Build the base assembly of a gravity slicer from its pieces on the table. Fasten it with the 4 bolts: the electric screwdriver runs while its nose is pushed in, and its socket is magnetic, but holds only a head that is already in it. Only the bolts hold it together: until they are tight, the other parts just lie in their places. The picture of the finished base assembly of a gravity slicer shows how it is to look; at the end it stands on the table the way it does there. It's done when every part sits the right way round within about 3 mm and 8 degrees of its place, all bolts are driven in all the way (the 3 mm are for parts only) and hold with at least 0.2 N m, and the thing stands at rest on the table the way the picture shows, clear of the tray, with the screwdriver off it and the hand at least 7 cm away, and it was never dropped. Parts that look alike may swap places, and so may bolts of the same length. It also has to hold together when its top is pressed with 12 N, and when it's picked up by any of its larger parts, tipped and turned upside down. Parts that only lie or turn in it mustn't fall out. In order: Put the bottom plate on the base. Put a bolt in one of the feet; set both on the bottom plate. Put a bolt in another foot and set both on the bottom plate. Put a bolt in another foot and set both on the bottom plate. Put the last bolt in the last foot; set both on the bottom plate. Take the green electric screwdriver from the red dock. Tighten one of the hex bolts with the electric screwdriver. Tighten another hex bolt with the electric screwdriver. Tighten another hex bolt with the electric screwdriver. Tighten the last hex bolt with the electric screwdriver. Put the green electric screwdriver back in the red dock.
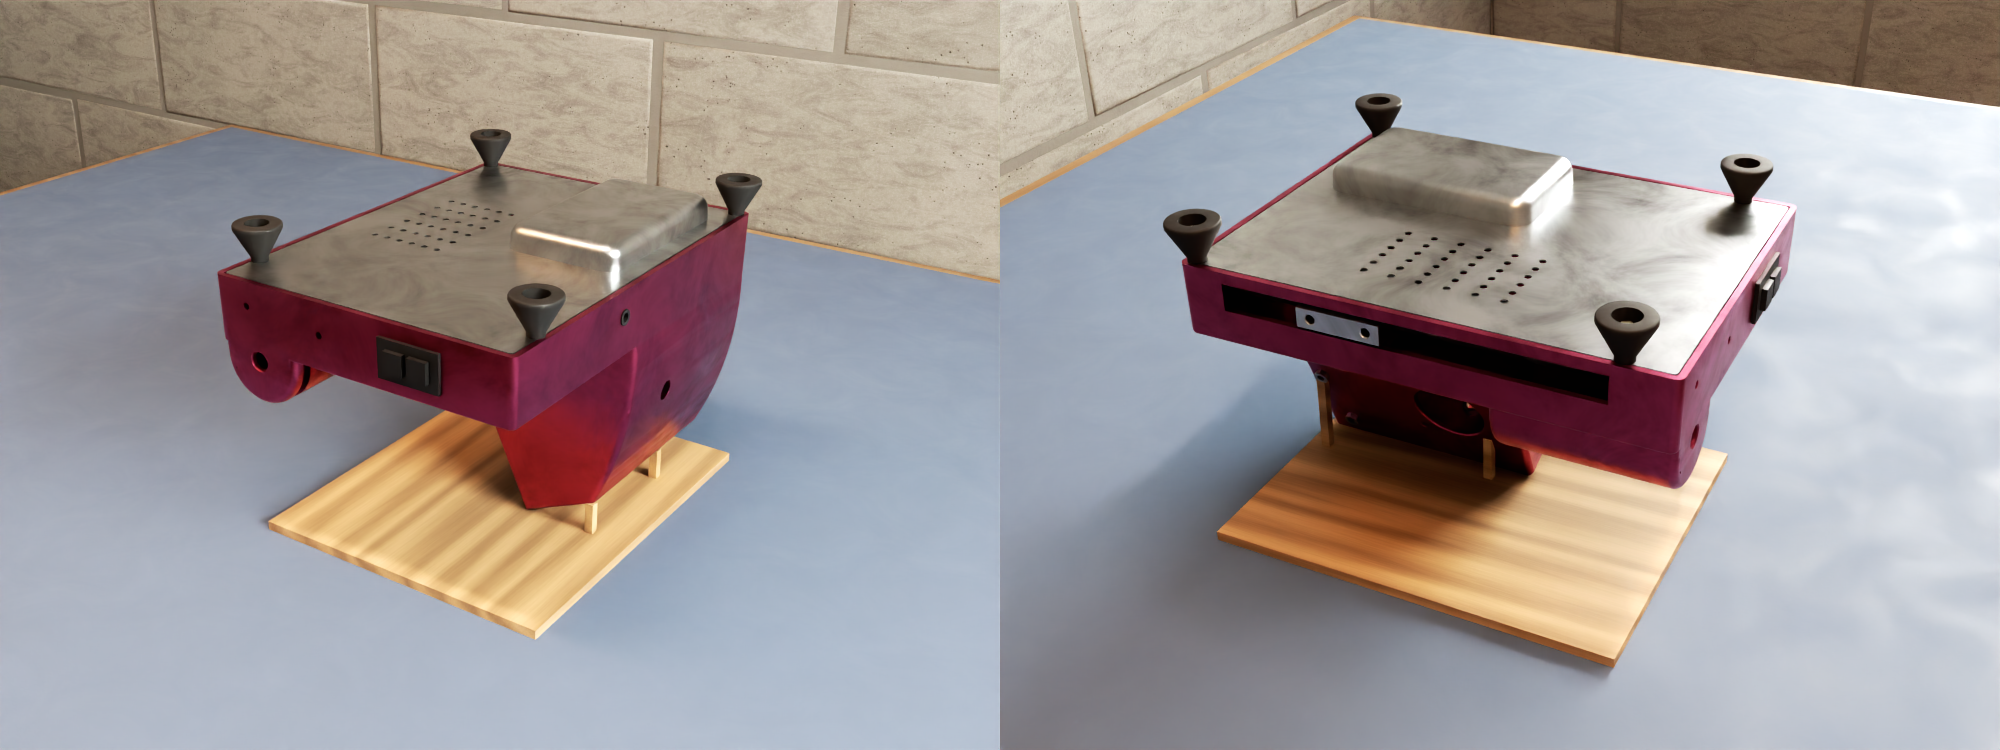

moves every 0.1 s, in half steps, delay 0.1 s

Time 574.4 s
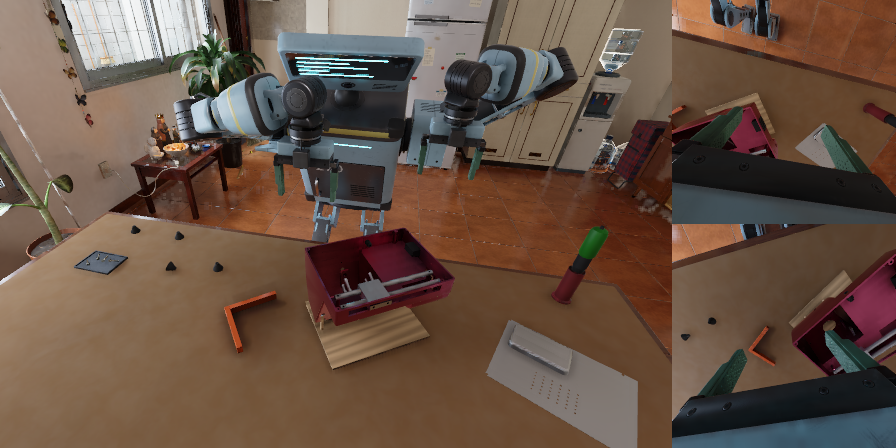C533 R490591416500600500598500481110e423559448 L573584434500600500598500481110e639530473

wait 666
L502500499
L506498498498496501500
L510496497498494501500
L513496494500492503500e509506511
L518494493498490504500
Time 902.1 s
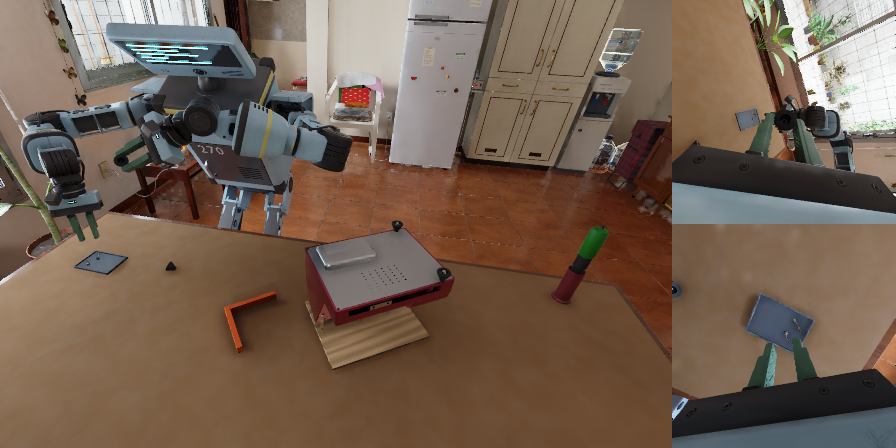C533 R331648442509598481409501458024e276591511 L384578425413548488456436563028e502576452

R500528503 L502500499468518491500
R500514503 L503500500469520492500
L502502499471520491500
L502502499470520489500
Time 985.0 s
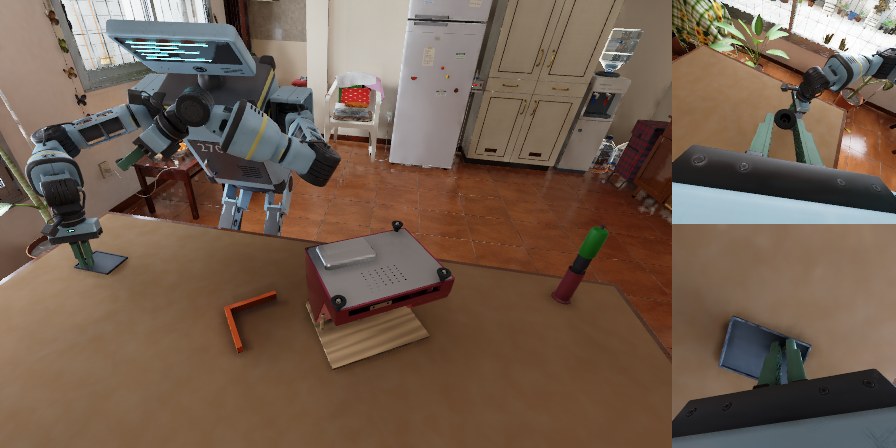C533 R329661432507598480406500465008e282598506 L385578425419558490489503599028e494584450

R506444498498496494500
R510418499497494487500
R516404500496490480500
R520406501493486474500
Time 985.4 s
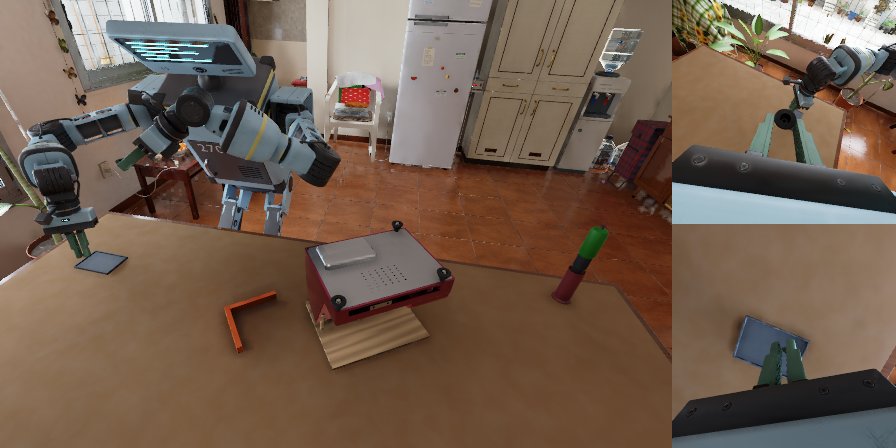C533 R330647432514597479407505463008e279592508 L385578425419558490489503599028e494584449

R524408498490484469500
R529408496488484468500
R532408494488484468500e491482511
R532406494488484468500
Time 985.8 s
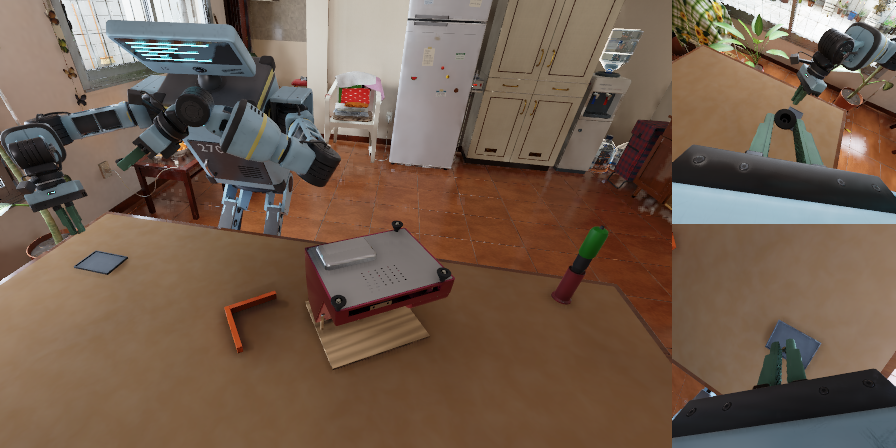C533 R336627431537589474415521451008e276589511 L385578425419558490489503599028e494584449

R531408497488484468500
R534410497488484468500
R537414497487486469500
R540420497487486469500
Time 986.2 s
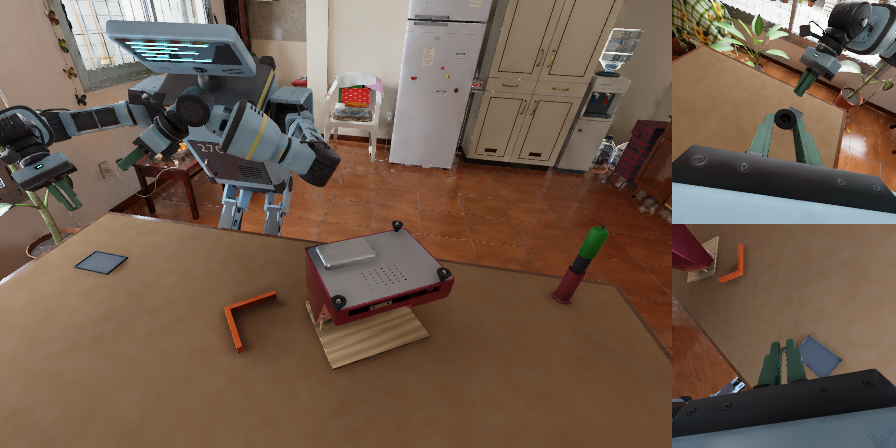C533 R343607430559575472428534439008e276587511 L385578425419558490489503599028e494584449

R540422494485486468500
R539422493484488469500
R542426493484488469500
R544430493484488469500
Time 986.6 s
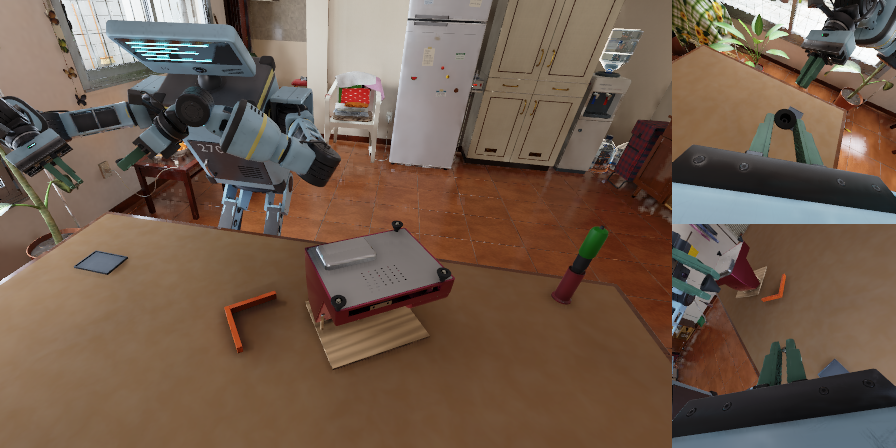C533 R352590429577557471443541429008e278589509 L385578425419558490489503599028e494584449

R546434492484490469500e514510483
R549438495484490469500
R550444497483490468500
R550452497483490468500
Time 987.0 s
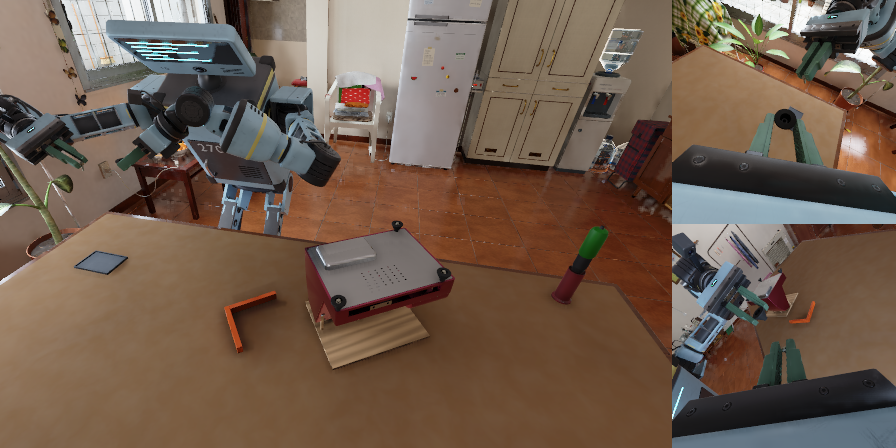C533 R362576428590534472459542419008e282592505 L385578425419558490489503599028e494584449

R549456495483492468500
R549462492484492469500
R552470492483492468500
R552478492483494468500
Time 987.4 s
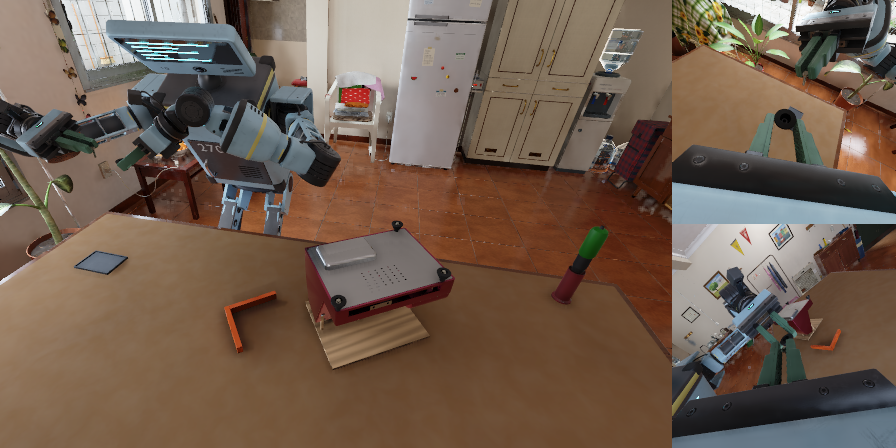C533 R372567427597509476474539412008e289601499 L385578425419558490489503599028e494584449

R553490491488496476500
R553498491491498487500
R540508492
R520516496
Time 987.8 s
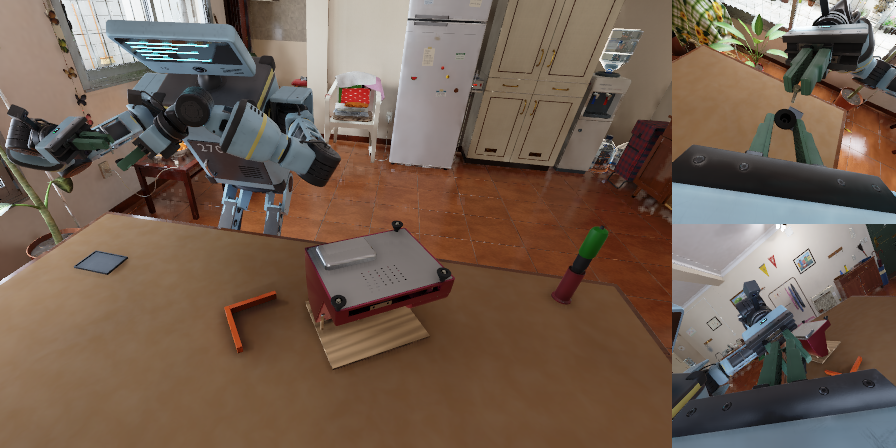C533 R384565425597492478482534408008e296607495 L385578425419558490489503599028e494584449

R506512500
hold
hold
hold
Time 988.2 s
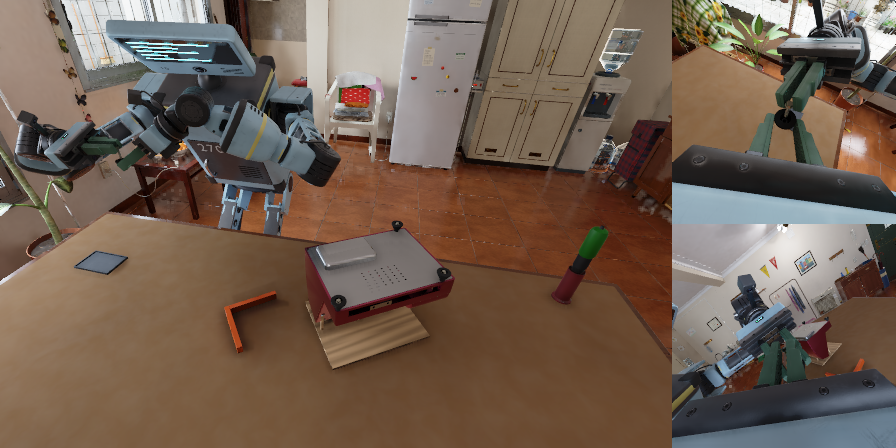C533 R385567424597492478482534408008e297608495 L385578425419558490489503599028e494584449

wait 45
R500502500
R500508500
R500512500
R500512500
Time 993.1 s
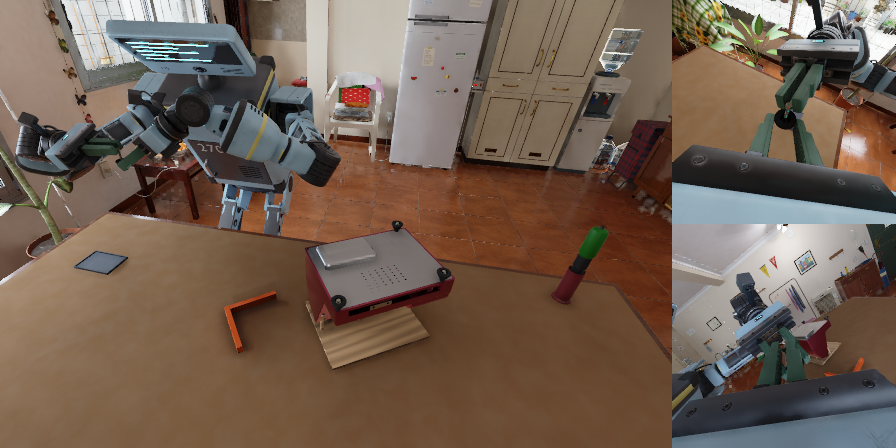C533 R385569424597492478482534408008e297609495 L385578425419558490489503599028e494584449

R501510502
hold
hold
hold
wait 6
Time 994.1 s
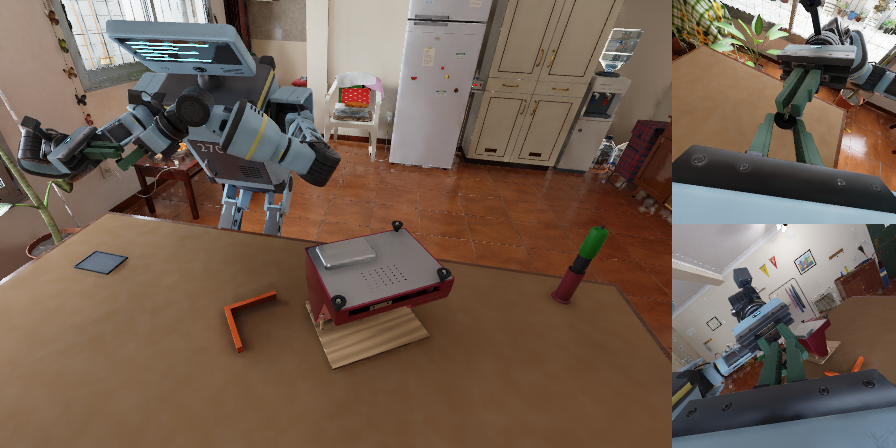C533 R385570425597492478482534408008e297610495 L385578425419558490489503599028e494584449

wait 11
R500500500500500497500
hold
R500500500500500497500
R500504500
R500508500
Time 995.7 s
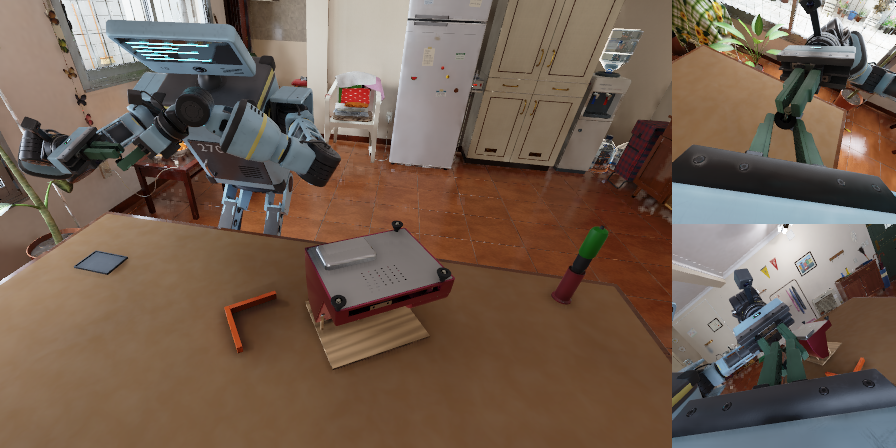C533 R385570425597491478483534408008e297611496 L385578425419558490489503599028e494584449

R500508500
R500508500
hold
hold
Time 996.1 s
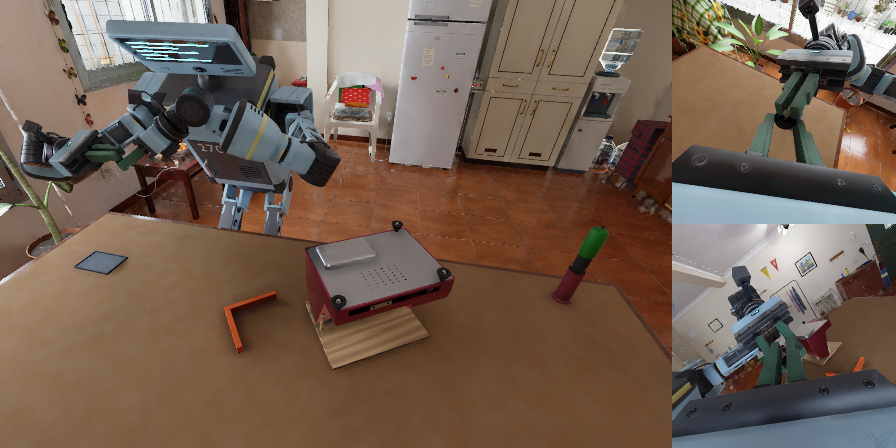C533 R385572425597490478483535408008e297612496 L385578425419558490489503599028e494584449

hold
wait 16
R500500500499500498515
R500500500499500498510
R500500500500500500500
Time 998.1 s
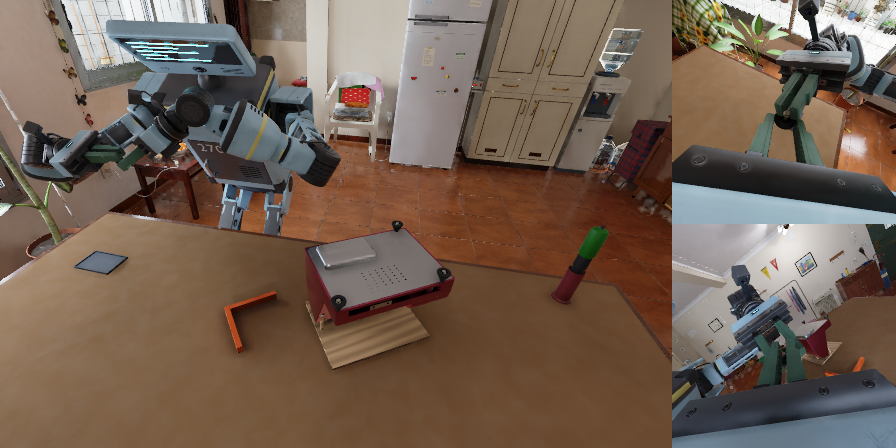C533 R385572425597490478483534408018e297612496 L385578425419558490489503599028e494584449

hold
R494498502
R484492503
R464490507
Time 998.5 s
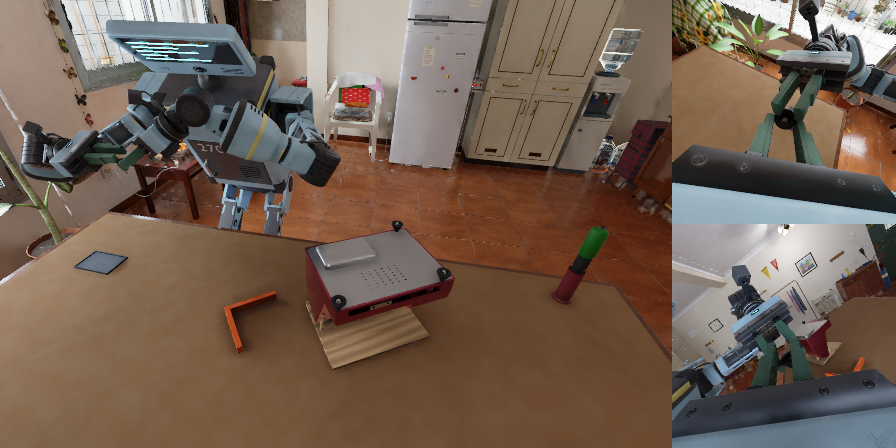C533 R384571425597490478483534408018e296612497 L385578425419558490489503599028e494584449

R440492513
R419496517
R409498520
R412498520
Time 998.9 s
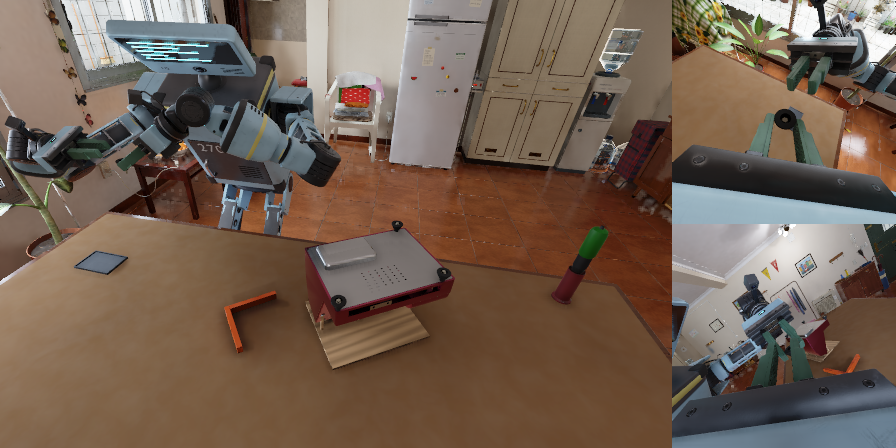C533 R370570428597490478482534408018e289612504 L385578425419558490489503599028e494584449

R424500516
R441498511e475492527
R460498508
R478498505
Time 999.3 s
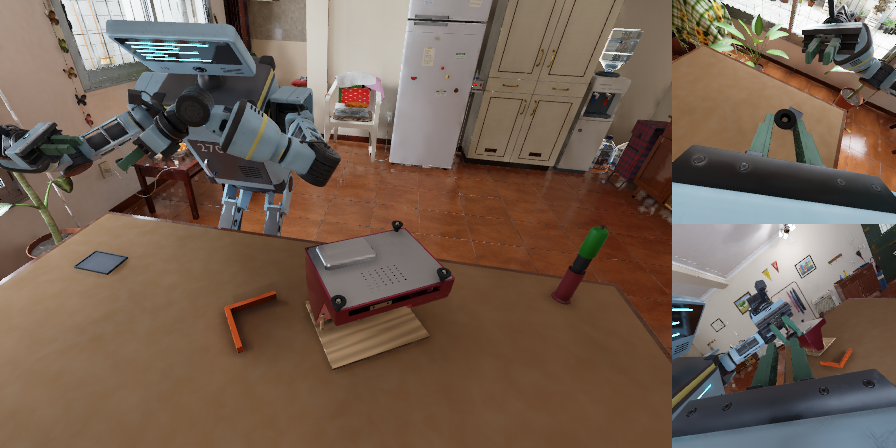C533 R355570431597490478483534408018e284611510 L385578425419558490489503599028e494584449

R491500502
hold
hold
hold
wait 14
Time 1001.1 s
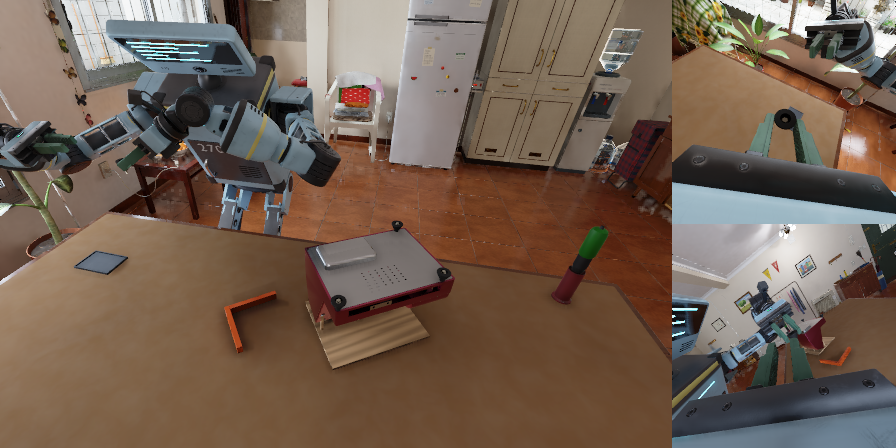C533 R353569432597490478483534408018e283611510 L385578425419558490489503599028e494584449

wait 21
B501504500
B502509500
R503500497 B503514500
B505518500
B506523500
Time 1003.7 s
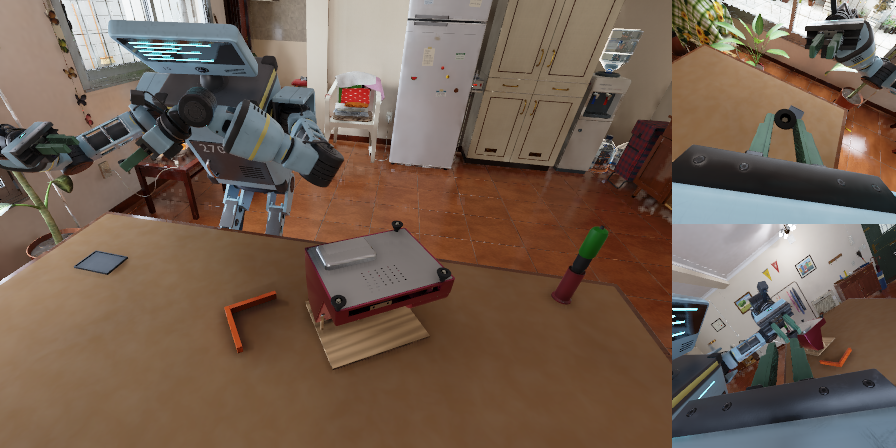C533 R357569430597490478483534408018e289610508 L389578423419558490489503599028e499584447

B507527500
B507530500
L503500500 B508532500
B509535500
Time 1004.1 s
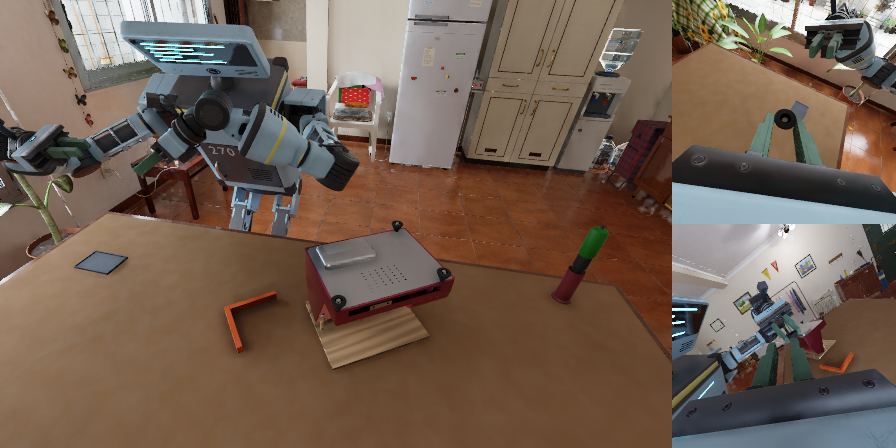C533 R368569425597490478483534408018e300610502 L400578418419558490489503599028e511584442

B509536500
B509537500
B510537500
B510537500
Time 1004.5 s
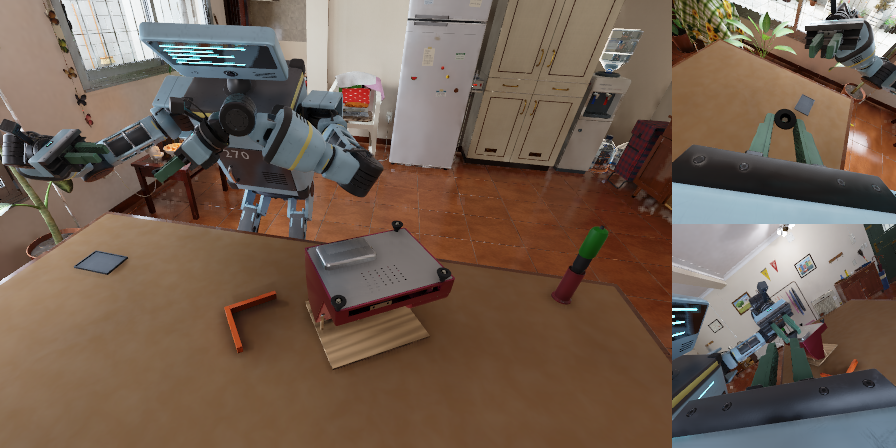C533 R383569418597490478483534408018e315610495 L415578411419558490489503599028e526584434

B509536500
B508534500
B508531500
B507527500
